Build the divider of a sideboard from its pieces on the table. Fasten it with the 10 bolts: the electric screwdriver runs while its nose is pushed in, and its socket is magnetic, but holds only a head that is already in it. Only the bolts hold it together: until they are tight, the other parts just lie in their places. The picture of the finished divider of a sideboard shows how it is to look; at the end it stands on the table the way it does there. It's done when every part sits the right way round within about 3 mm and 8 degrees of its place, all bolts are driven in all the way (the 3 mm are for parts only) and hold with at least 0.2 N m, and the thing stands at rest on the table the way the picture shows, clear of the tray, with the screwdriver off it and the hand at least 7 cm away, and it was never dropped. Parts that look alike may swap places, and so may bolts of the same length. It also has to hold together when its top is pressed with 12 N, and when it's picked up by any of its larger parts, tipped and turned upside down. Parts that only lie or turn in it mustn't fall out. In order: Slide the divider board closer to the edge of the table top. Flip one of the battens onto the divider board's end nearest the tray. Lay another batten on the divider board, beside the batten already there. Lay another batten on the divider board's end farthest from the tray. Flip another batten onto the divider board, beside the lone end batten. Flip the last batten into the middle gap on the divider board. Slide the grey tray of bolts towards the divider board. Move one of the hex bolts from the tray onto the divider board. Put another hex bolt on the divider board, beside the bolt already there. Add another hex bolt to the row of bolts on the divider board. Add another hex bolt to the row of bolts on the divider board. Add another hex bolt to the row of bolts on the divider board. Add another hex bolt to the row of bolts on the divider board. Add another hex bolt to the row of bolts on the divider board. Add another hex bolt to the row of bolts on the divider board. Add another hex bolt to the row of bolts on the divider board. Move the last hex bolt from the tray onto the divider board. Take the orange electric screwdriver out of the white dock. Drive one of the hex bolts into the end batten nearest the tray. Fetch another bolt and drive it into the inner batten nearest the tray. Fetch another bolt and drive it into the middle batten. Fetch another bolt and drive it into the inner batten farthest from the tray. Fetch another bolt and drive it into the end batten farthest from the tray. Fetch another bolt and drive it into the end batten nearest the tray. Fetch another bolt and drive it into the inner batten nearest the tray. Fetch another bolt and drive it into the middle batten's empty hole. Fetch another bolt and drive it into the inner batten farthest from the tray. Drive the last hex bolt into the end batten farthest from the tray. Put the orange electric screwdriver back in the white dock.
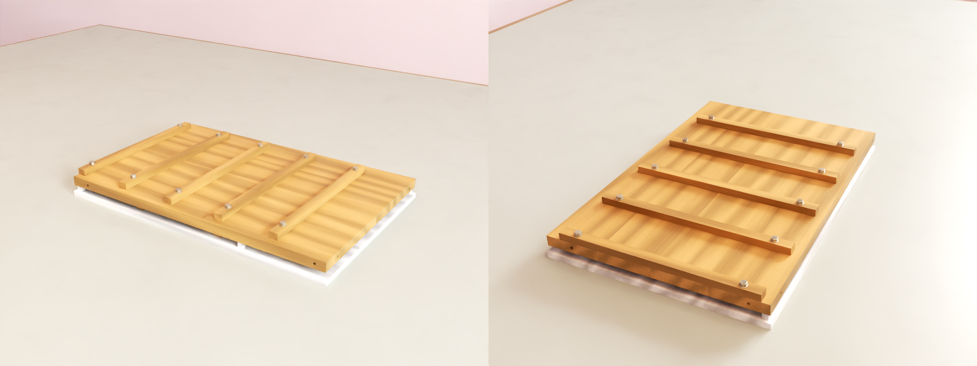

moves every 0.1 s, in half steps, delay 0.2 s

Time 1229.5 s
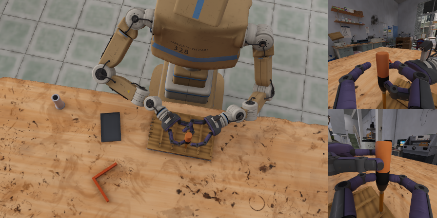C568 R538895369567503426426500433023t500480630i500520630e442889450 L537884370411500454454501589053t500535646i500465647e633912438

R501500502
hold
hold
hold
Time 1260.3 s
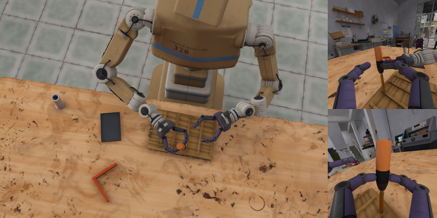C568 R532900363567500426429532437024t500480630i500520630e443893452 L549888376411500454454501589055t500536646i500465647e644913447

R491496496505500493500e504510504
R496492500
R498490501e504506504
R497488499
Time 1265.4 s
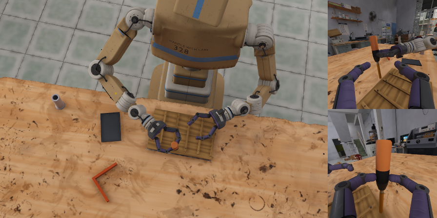C568 R523895362574504433433514427024t500480630i500520630e437890456 L543892381410504456456502590056t500537646i500464647e641915448

R471500523470478542500 L480514519501504497500
R472500521469476540500i500479488 L479514517502504495500t500501500i500499500
R474500520470478538500 L479514517502502495500
R475502522470478538500 L479512517503502496500
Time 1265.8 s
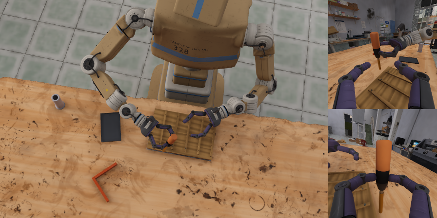C568 R517896368581514443447476419024t500480630i500520630e430881456 L538896384410507458458502591056t500537646i500464647e638916449

R474502524471476539500 L479510517503502496500
R473502522470476538500t500514492 L479510517502502495500
R474504524468474539500 L478510518502502495500
R476504523470474538500 L476510519502502495500
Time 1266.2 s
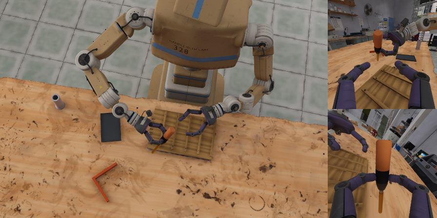C568 R512897372584526452472446421024t500479630i500520630e426873457 L533899387409511459459502591057t500538646i500463647e635917449

R475502522470472538500 L477510521
R475504522471472535500 L480510522501502497500
R475506522471472535500 L481512521502504495500
R478508522471472535500 L482510518t500501500i500499500
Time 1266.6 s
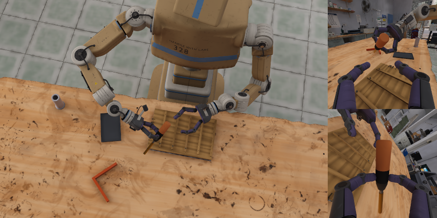C568 R506899377583539460505425435023t500479630i500520630e423865457 L528902391409515460460502592058t500538646i500463647e631918450

R478508522472470537500 L482510518503502496500
R477506525473470536500 L482512518502502495500
R477504525472468537500 L479510517502502495500
R478506522472468534500e500462496 L478508518503502496500
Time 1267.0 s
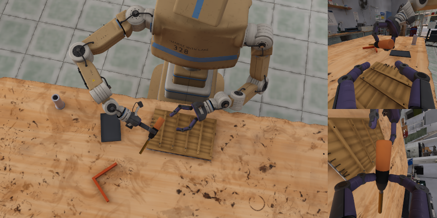C568 R500902382578553467538418457023t500479630i500519630e421858457 L523905395409518463462502593058t500538646i500463646e628919452

R476506523474468533500 L479510517503502496500
R475508526475466535500 L479510517502502495500
R475508526477466534500 L479510517500502496500
R475508526477464534500 L479510520501504497500
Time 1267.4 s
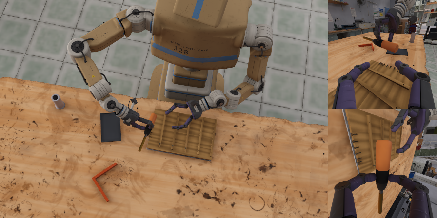C568 R494905387570566473565425487023t500479630i500519630e421850457 L518908399409522464464502593059t500538646i500463646e624921452

R475510526477464534500 L479510520503502496500
R479510524482468531500 L483510515503502496500
R489504514491482518500 L491504509501502497500
R500498504498496505500
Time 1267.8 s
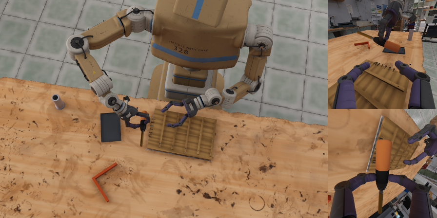C568 R487908393558578477581445519023t500479630i500519630e420845458 L513911402409525466466502594059t500538646i500463646e620921453

hold
hold
Ri500480489
R496498506498494505500 L498500505
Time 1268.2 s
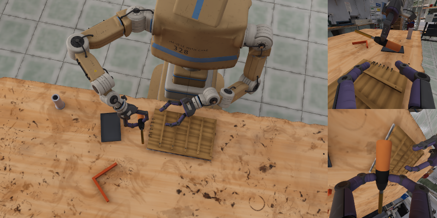C568 R485909394554581478583453528023t500479630i500519630e421843458 L512912403409526467466502594059t500538646i500463646e619921453

R485504514489478519500 L488504511501500497500
R476510523484466530500 L479508517501502497500
R473514527483460533500i500480488 L478510518501502497500
R474514529486460534500 L479512517502502495500
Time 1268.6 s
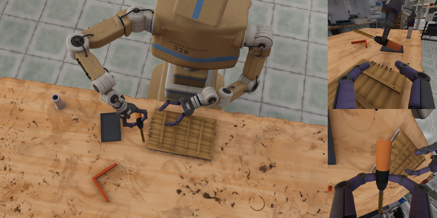C568 R483911396548585479584462539023t500480630i500519630e421842458 L510913405410528467467502594059t500538646i500463646e618921454

R475512531489458535500 L479510517502502495500
R477512530490458534500e512476492 L479510517503502496500
R474512529490458534500 L481512516503502496500e486494503
R474514529492458533500 L480512519500502496500
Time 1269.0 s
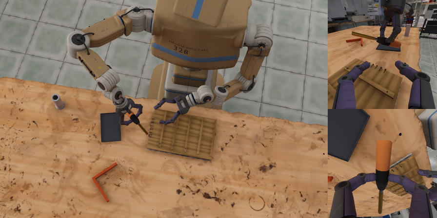C568 R476914402532593482573487567023t500480630i500519630e422838457 L505916408410531469468502595059t500538646i500463646e614921455

R475516526495458534500 L480512519500502496500
R472522525497458535500 L482514518503502496500
R472520525500460531500 L485510514503502496500
R475524526501462529500 L488510513
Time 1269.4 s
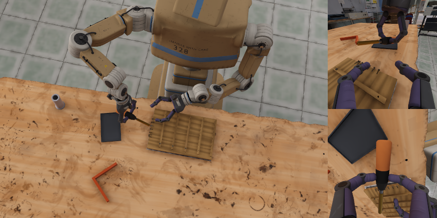C568 R470919408513598484549507587023t500480630i500520630e425834455 L500920412411534471470502595059t500538646i500463646e611921457

R484524522501470524500 L493508508
R493524517500478518500 L498508505
R502522508501488511500 L501508502
R506516504 L501506502
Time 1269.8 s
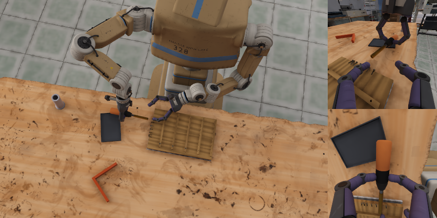C568 R464925412497599486522514596023t500480630i500520630e428833452 L497922414411536472471501596059t500538646i500463646e609921458

R508508503t500514491 L501504502
R506502504
L503498501
R503496501
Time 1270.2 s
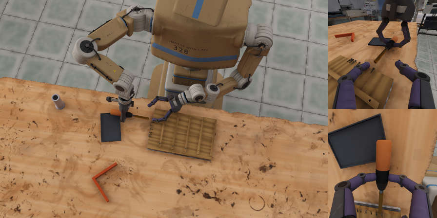C568 R465929413495599487519514597023t500480630i500520630e430835449 L497924414411536472471501596059t500538646i500463646e609921459

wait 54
Ri500480489
hold
hold
Ri500480488
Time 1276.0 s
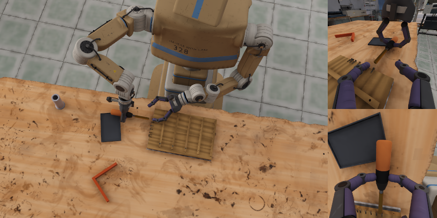C568 R465929413495599487519514597023t500480630i500520630e430836448 L497924414411536472471501596059t500538646i500463646e609921459

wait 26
Rt500514492
hold
hold
R502494504
R499494507
R497494513
R500496522
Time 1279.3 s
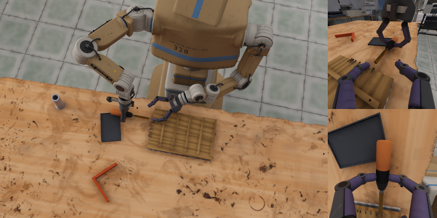C568 R465929413495599487519514597023t500480630i500520630e430836449 L497924414411536472471501596059t500538646i500463646e609921459

R502496530
R505494536
R506494535500498500500
R506496526
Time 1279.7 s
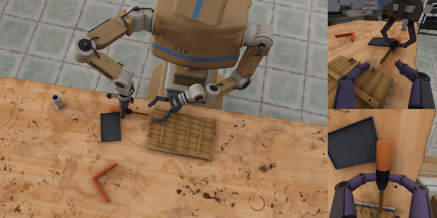C568 R465929418495599486519514597023t500480630i500520630e428836451 L497924414411536472471501596059t500538646i500463646e609921459

R506498517
R504498512
R503496505
hold
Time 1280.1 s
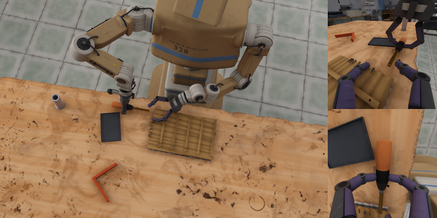C568 R466929423495599486518515597023t500480630i500520630e427836452 L497924414411536472471501596059t500538646i500463646e609921459

Ri500479487
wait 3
R501498502501500502500
R501500502
R501504502499500503500
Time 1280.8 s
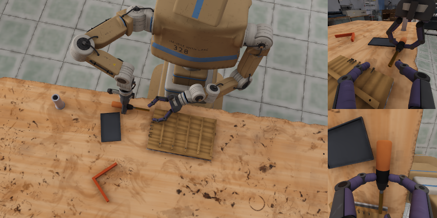C568 R466929423495599486518514597023t500480630i500520630e427836452 L497924414411536472471501596059t500538646i500463646e609921459

R503508501
R503510501
R504510503
R504506503
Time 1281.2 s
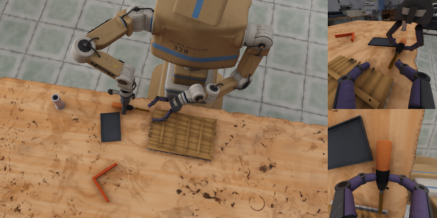C568 R465931423494599486518514597023t500480630i500520630e428837451 L497924414411536472471501596059t500538646i500463646e609921459

R501500502
R501500502
hold
Ri500480488
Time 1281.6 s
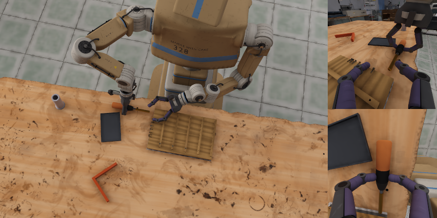C568 R466933423494599486518515597023t500480630i500520630e428838450 L497924414411536472471501596059t500538646i500463646e609921459

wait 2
Rt500509495i500486493
Rt500502499i500496499
Rt500498500i500501500
Rt500498500i500502500
hold
R503500501
Rt500494501i500505501
Ri500506501
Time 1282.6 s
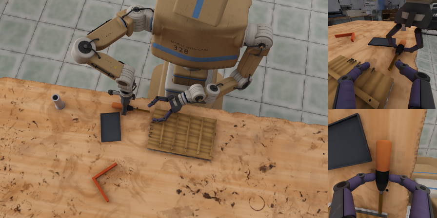C568 R465933423494599486518515597027t500478630i500521630e428838450 L497924414411536472471501596059t500538646i500463646e609921459

Rt500496500
Ri500502500
Rt500501499
hold
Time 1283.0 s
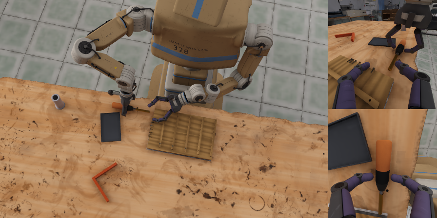C568 R466933423494599486518515597037t500472631i500526630e428839450 L497924414411536472471501596059t500538646i500463646e609921459

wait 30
R501498502505502497500
R500498500512502494500
R500498500516500492500
R500500500516500492500
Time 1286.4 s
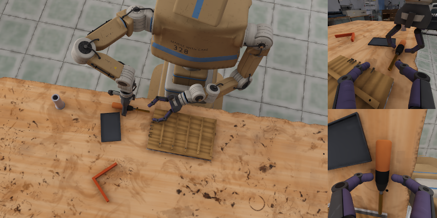C568 R466933423494599488519513597037t500473630i500527630e428839450 L497924414411536472471501596059t500538646i500463646e609921459

R500500500512500494500
hold
hold
Rt500502500i500498500
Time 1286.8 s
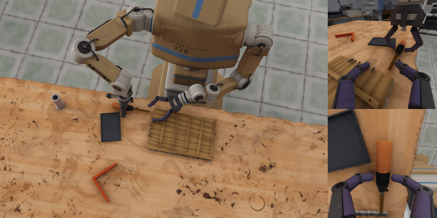C568 R465934423500600499519501598037t500473630i500526630e427839451 L497924414411536472471501596059t500538646i500463646e609921459

Rt500502499i500496499
Rt500506498i500491497
Rt500509496i500487494
Rt500507498i500489496
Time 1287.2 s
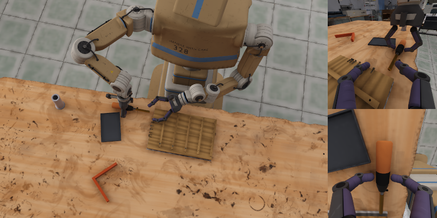C568 R465934423501600499519500598033t500475630i500524630e427839451 L497924414411536472471501596059t500538646i500463646e609921459

R503496501t500508497i500488495
Rt500509496i500487494
Rt500511495i500485493
Rt500513494i500481491
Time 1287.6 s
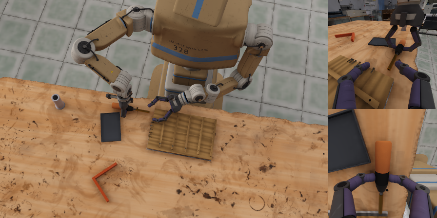C568 R465934423500600499519501598024t500479629i500520628e427839451 L497924414411536472471501596059t500538646i500463646e609921459

Rt500514494
Rt500514493i500480490
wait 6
R504494503
R504490503
R501486502
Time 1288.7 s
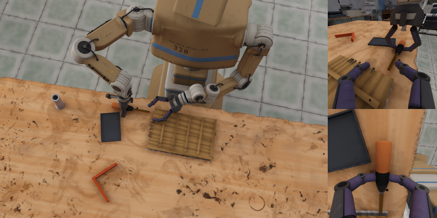C568 R465934423501600499519501598024t500480629i500520629e427839451 L497924414411536472471501596059t500538646i500463646e609921459

R501484502
R503482501
R503484501
R501490502
